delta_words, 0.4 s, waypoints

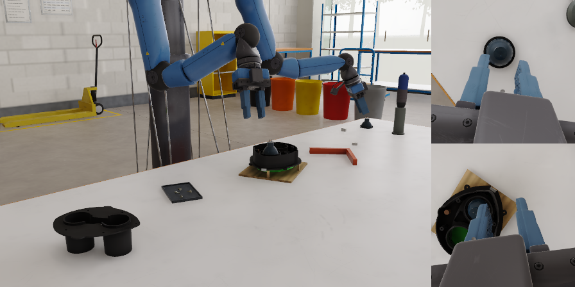R 103 207 1111, 7 92 -39, -94 -6 -32, 32. L 626 313 1728, 42 91 -1, -4 0 -100, 34. Base. Camera 389, 0 25 97, 100 1 0

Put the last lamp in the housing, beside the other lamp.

R right 0 tipaway 0 L right 13 down 31 away 5 cw 12 B500500500
